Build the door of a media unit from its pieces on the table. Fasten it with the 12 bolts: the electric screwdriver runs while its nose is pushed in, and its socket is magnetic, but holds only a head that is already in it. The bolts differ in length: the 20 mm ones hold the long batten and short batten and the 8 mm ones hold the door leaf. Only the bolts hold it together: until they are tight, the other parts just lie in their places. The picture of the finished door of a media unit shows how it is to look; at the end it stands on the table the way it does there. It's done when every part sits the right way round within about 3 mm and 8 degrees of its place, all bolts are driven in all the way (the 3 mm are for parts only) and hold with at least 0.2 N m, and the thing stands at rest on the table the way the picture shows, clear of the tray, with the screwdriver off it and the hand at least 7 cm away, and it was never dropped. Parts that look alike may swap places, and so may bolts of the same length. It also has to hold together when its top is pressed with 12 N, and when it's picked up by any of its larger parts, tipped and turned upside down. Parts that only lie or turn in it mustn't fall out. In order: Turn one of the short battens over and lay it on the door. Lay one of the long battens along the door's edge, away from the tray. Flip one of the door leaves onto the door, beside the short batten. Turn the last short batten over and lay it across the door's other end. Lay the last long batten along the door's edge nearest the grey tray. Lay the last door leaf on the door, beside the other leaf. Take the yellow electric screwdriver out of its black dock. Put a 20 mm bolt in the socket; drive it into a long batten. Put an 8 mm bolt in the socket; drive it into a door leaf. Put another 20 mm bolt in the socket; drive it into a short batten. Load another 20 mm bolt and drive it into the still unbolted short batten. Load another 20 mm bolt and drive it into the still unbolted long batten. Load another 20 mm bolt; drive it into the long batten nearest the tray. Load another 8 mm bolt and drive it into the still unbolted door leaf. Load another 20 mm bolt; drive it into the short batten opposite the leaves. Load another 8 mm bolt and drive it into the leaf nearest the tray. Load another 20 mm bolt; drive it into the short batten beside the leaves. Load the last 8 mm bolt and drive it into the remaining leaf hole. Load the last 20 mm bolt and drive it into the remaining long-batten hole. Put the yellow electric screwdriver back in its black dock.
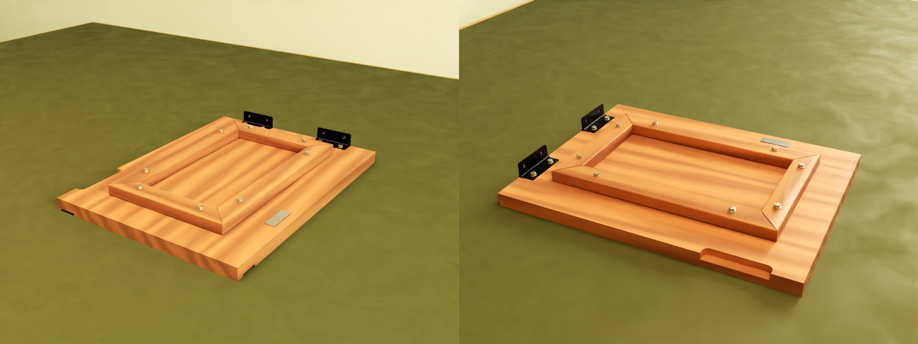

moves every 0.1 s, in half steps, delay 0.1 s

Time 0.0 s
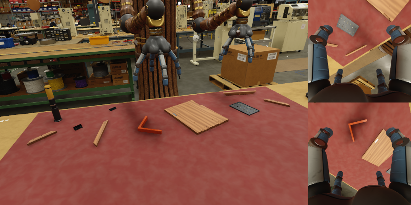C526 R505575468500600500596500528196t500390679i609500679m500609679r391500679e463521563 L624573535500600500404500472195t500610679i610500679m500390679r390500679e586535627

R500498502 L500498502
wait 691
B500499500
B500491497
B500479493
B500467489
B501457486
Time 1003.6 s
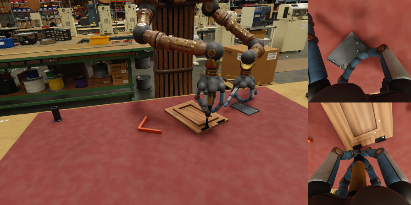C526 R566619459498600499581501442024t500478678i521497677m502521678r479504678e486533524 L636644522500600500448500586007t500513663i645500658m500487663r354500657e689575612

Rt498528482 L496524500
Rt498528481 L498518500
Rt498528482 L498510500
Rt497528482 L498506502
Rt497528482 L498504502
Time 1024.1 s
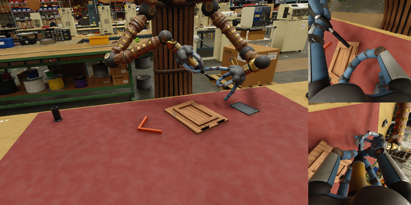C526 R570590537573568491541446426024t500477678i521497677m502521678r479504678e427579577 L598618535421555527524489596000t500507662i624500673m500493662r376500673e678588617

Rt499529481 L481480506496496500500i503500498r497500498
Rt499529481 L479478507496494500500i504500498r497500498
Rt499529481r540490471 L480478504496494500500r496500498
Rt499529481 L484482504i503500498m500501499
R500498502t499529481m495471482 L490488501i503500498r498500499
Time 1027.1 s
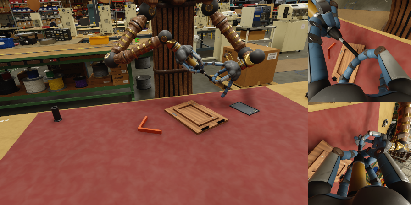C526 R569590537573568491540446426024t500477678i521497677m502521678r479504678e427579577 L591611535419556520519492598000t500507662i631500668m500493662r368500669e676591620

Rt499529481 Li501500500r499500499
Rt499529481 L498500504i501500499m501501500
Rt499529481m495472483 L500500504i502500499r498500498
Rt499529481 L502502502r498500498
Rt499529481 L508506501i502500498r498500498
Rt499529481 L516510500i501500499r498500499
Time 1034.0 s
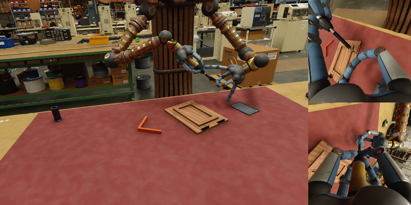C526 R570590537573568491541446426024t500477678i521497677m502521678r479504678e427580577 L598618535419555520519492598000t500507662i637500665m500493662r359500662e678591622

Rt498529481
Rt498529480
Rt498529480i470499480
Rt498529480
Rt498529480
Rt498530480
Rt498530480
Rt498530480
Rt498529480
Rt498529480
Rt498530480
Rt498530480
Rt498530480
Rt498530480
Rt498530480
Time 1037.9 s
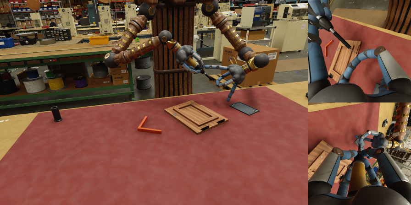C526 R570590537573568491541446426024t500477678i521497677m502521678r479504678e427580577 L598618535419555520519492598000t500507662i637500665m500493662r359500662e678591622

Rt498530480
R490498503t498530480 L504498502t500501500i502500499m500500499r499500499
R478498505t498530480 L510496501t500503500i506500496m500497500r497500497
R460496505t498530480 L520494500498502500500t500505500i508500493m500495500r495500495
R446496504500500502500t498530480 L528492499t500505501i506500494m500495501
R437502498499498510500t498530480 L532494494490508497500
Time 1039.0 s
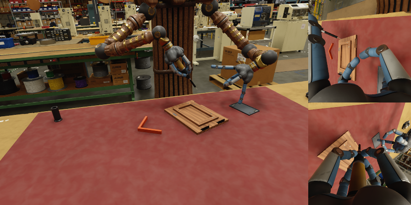C526 R545596528545589495564464432024t500477678i521497677m502521678r479504678e417556565 L611619528428566520545522587006t500513663i640500663m500487663r354500657e682584616

R464522438498482565500t498530480 L527512473448546488500
R471526445499484557500t498530480e576408396 L527512473448550488500
R479528458499488542500t498530480 L523512473450552488500
R485526474500492530500t498530480 L521512471452552488500
R490522487500496518500t498530480 L520512469456554487500e510466467
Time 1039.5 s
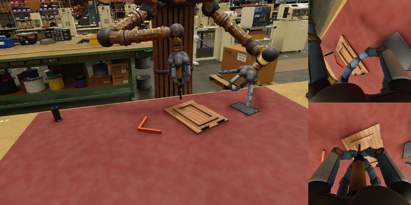C526 R537604515504600498581495441024t500477678i521497677m502521678r479504678e431537543 L618623521442580517577546545006t500513663i646500658m500487663r354500657e685578610

R496516497t497530480 L522512469458556487500
R498508502t497530480 L524512469462558484500
Rt497530480 L524514469464560484500
Rt497530480 L522514469466562484500e506464465
R500496502498500500500t497530480 L525516471468562484500
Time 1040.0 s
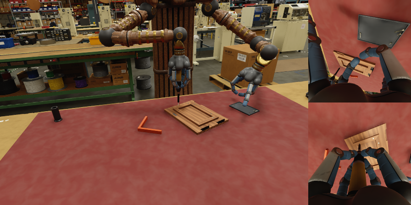C526 R535607514499600498582500442024t500477678i521497677m502521678r479504678e435536541 L625627511461591512589541479006t500513663i646500658m500487663r354500657e688569602

Rt497530480 L525514471472562483500
Rt497530481 L524512469474564483500
Rt497530481 L524512467476566481500e499460462
Rt497530480 L524512469479566480500
Rt497530480 L525514471484564482500
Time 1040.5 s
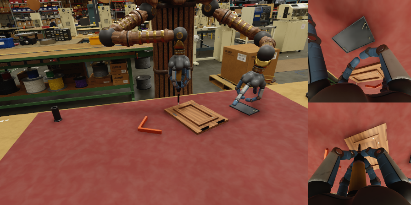C526 R535607514499600497582499442024t500477678i521497677m502521678r479504678e435536541 L633632502482598506562516423006t500513663i646500658m500487663r354500657e689560594

Rt497530480 L523520473486562482500
Rt497530481 L520524479488552483500
Rt497530481 L514522484490540487500e492484481
Rt497530481 L509520491493526491500
Rt497530481 L505514495495512495500
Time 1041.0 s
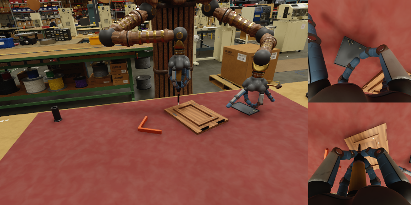C526 R535607514499600497582499442024t500477678i521497677m502521678r479504678e435536541 L639638495498600501519501402006t500513663i646500658m500487663r354500657e688553587

Rt497530481 L502508500498504498500
Rt497530480
Rt497530480 L500500502500500500500
Rt497530481
Rt497530481 L498498502
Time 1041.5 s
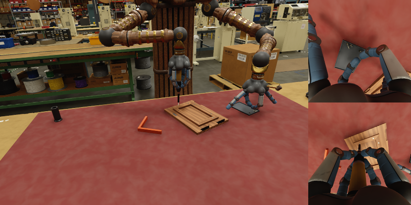C526 R535607514499600497581499442024t500477678i521497677m502521678r479504678e435536541 L639640495500600500515500401006t500513663i646500658m500487663r354500657e687553587

Rt497530481
Rt497530480
Rt497530480i471499482
Rt497530480
Rt497530481
Rt497530481
Rt497530480
Rt497530480
Rt497530480i471500482
Rt497530480
Rt497530480
Rt497530480
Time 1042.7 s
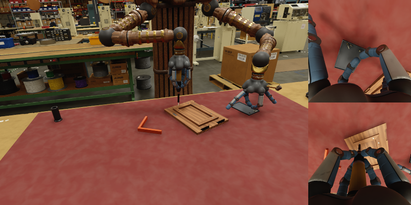C526 R535607514499600497582499442024t500477678i521497677m502521678r479504678e435536541 L639640495500600500515500401006t500513663i646500658m500487663r354500657e687553587

Rt497530480
Rt497530480
Rt497530480
Rt497530480
Rt497530480
Rt497530480
Rt497530480
Rt497530480
Rt497530480
Rt497530480
Rt497530480
Rt497530480
Rt497530480
Rt497530480
Rt497530480m496474485
Rt497530480
Rt497530480
Rt497530480
Rt497530480
Rt497530480
Rt497530480
Rt497530480
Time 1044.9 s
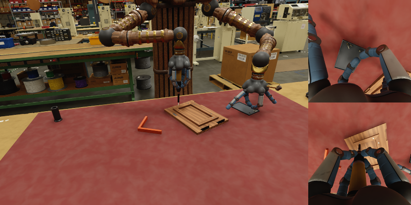C526 R535607514499600497582499442024t500477678i522497678m502521678r479504678e435536541 L639640495500600500515500401006t500513663i646500658m500487663r354500657e687553587

Rt497530480i472500482
Rt497530480
Rt497530480
Rt497530480
Rt497530480
Rt497530480
Rt497530480
Rt497530480r541488468
Rt497530480
Rt497530480
Rt497530480
Rt497530480
R498500502t497530480
R498502500t497530480
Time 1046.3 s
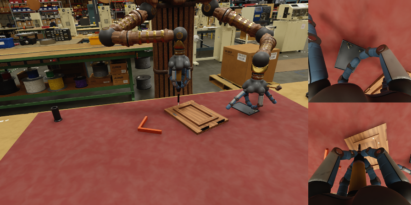C526 R535607514499600497582499442024t500477678i522497677m502521678r479504678e435536541 L639640495500600500515500401006t500513663i646500658m500487663r354500657e687553587

R500504498t497530480
R500506498t497530480
R498504500t497530480
R498502500t497530480
Rt497530480
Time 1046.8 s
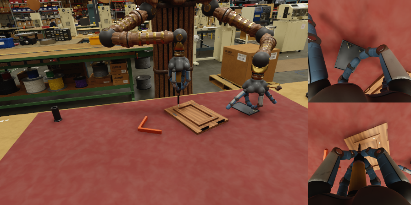C526 R535609513499600497581499442024t500477678i522497677m502521678r479504678e435537541 L639640495500600500515500401006t500513663i646500658m500487663r354500657e687553587

Rt497530481m495474485
Rt497530481
Rt497530480
Rt497530480
Rt497530480
Rt497530480
R498496502t497530480
R498498502t497530480
R498502502t497530480
R500504502t497530480
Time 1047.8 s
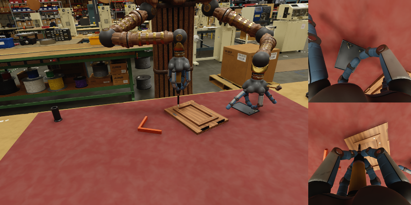C526 R535610513499600497582499442024t500477678i522497677m502521678r479504678e435537541 L639640495500600500515500401006t500513663i646500658m500487663r354500657e687553587

R500502502t497530480
R500500502t497530480
Rt497530480i472500483
Rt497530480
Rt497530480
Rt497530480
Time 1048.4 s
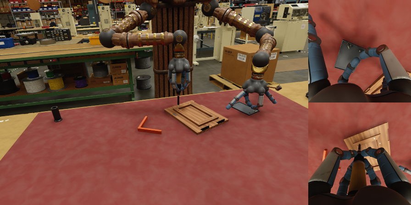C526 R535611513499600497581499442024t500477678i522497678m502521678r479504678e435538541 L639640495500600500515500401006t500513663i646500658m500487663r354500657e687553587

Rt497530480
Rt497530480
R498500502t497530480
R498504502t497530480
R500506502t497530480
R500508502t497530480
R498506502t497530480
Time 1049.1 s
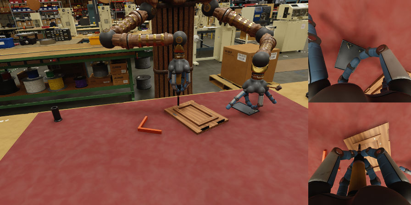C526 R535613513499600497582499442024t500477678i522497678m502521678r479504678e435539541 L639640495500600500515500401006t500513663i646500658m500487663r354500657e687553587

R498504502t497530480e502500498
R500504502t497530480r541488469
R500506502t497530480
R500508502t497530480
R500508502t497530480
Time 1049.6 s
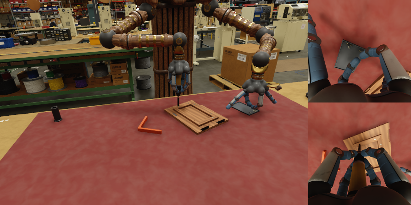C526 R535614513499600497582499442024t500477678i522497678m502521678r479504678e435539542 L639640495500600500515500401006t500513663i646500658m500487663r354500657e687553587

R500508502t497530480
R498508502t497530480
R498510502t497530480
Rt497530480
R498512502t497529480
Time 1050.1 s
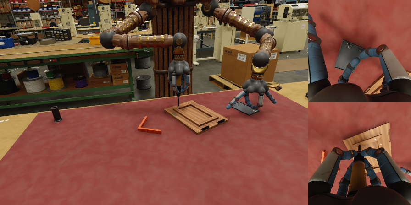C526 R535615513499600497582499442024t500478678i522497677m502521678r479504678e435540542 L639640495500600500515500401006t500513663i646500658m500487663r354500657e687553587

R500512502t497529480
R500514502t497529480
Rt497529481
R498514502t500527483i465503475m498464474r538496473
R498516502
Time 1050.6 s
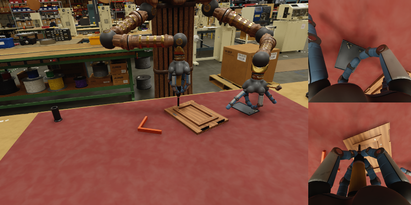C526 R535615513499600497582500442024t500477678i522497677m503521678r479504678e435540542 L639640495500600500515500401006t500513663i646500658m500487663r354500657e687553586

hold
R498518502t500527484i465503476
hold
R498520502
hold
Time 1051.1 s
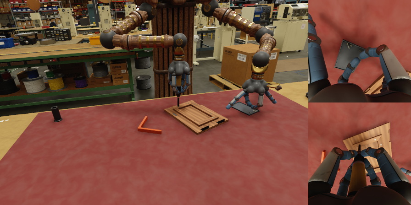C526 R535615513499600497582499442024t500478678i521497677m504521677r479505678e435540542 L639640495500600500515500401006t500513663i646500658m500487663r354500657e687553586

R498522502
hold
R498522502
hold
hold
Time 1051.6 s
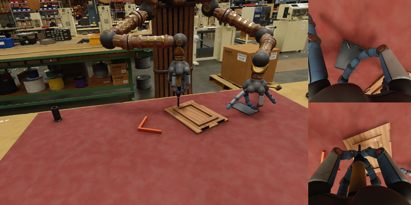C526 R535615513499600497582499442024t500478678i521497677m504521677r479505678e435540542 L639640495500600500515500401006t500513663i646500658m500487663r354500657e687553586

R498522502
hold
hold
hold
hold
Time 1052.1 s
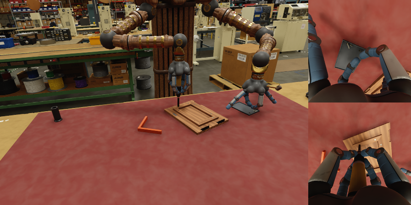C526 R535615513499600497582500442024t500478678i521497677m504521677r479505678e435540542 L639640495500600500515500401006t500513663i646500658m500487663r354500657e687553586

hold
hold
hold
hold
hold
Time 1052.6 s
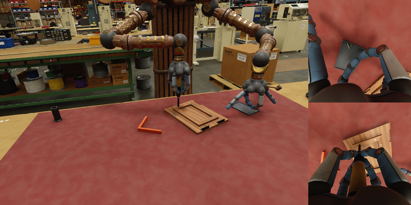C526 R535615513499600497582500442024t500478678i521497677m504521677r479505678e435541542 L639640495500600500515500401006t500513663i646500658m500487663r354500657e687553586

hold
hold
hold
hold
hold
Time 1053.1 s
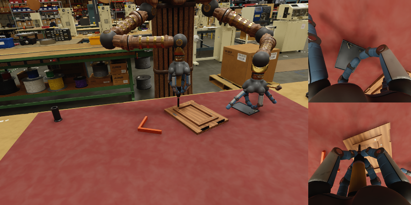C526 R535616513499600497582500442024t500478678i521497677m504521677r479505678e435541542 L639640495500600500515500401006t500513663i646500658m500487663r354500657e687553586

hold
hold
hold
hold
hold
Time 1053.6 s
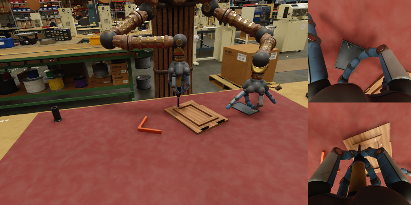C526 R535616513499600497582499442024t500478678i521497677m504521677r479505678e435541542 L639640495500600500515500401006t500513663i646500658m500487663r354500657e687553586

hold
hold
hold
hold
hold
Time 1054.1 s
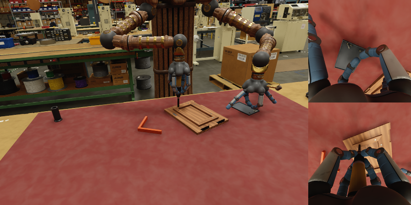C526 R535616513499600497582499442024t500478678i521497677m504521677r479505678e435541542 L639640495500600500515500401006t500513663i646500658m500487663r354500657e687553586

hold
hold
hold
hold
hold
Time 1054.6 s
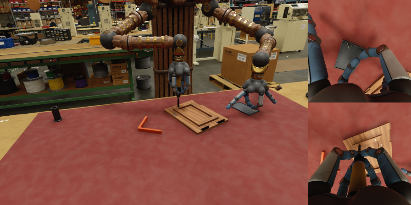C526 R535616513499600497582499442024t500478678i521497677m504521677r479505678e435541542 L639640495500600500515500401006t500513663i646500658m500487663r354500657e687553586

hold
hold
hold
hold
hold
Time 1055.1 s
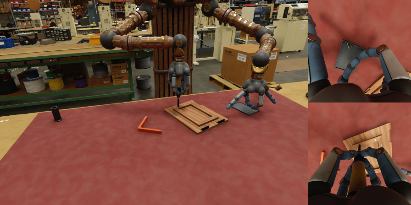C526 R535616513499600497582499442024t500478678i521497677m504521677r479505678e435541542 L639640495500600500515500401006t500513663i646500658m500487663r354500657e687553586

hold
Rm496465475
Ri464509476m488465476r533488477
Rt500527483i466514476m483467476r531482478
Ri466514476r531481478
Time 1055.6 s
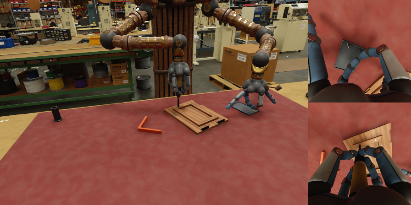C526 R535616513499600497582500443022t500478678i520490676m512519676r484513676e435541542 L639640495500600500515500401006t500513663i646500658m500487663r354500657e687553586

Ri466515476m483467476r532480477
Ri466515476r532479477
Rt501527483i466516476m483467476r532479477
Rt501527483i466516476r533478476
Rt501528483i466517476m483466476r533477476
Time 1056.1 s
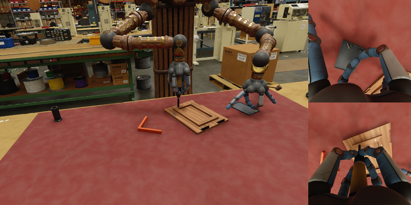C526 R535616514499600498582500442023t500477678i520492676m509520677r482511677e435541542 L639640495500600500515500401006t500513663i646500658m500487663r354500657e687553587

Rt501528483
Rt501528482i466517476r534477475
Rt501528482i467517476m484466475r535477474
Rt501528482r536477474
Rt501528482i468517477r537477473
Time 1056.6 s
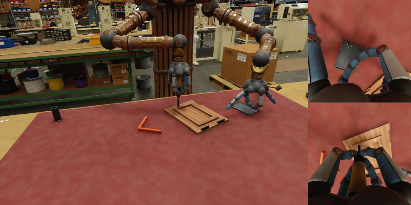C526 R535616514499600498582499442024t500477679i520494676m505520677r479509678e435541542 L639640495500600500515500401006t500513663i646500658m500487663r354500657e687553587

Rt501528482
Rt501529481m488466475
Rt500528483i468505477m497465475r539493473
hold
Rr542495472
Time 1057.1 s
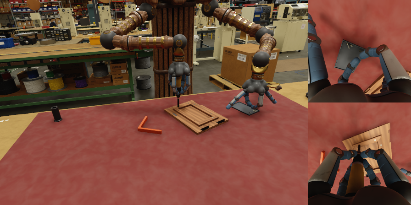C526 R535616513499600498582499442024t500477679i518498676m501520677r476506679e435541542 L639640495500600500515500401006t500513663i646500658m500487663r354500657e687553586

Rm496465475r540491473
Ri468505477m494465475r539489474
hold
Ri468506477m493465475
Rr539488474
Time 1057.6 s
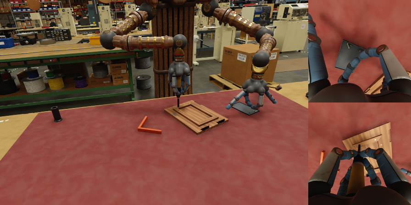C526 R535616513499600497582499442024t500477679i518497676m504520677r477508678e435541542 L639640495500600500515500401006t500513663i646500658m500487663r354500657e687553586

Ri468507477
Rm493465475r539487474
hold
Ri468508477m492465475r539486474
Rt501528483
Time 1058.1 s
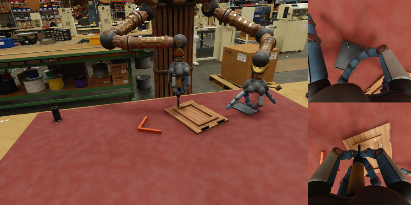C526 R535616513499600497582499442024t500477679i518497676m503520677r477508678e435541542 L639640495500600500515500401006t500513663i646500658m500487663r354500657e687553586

Rt501528483
Rt501528483m492465475
Rt501528483i468509477r540485474
Rt501528483m491465475
Rt501528483r540485473
Rt501528483r540485473
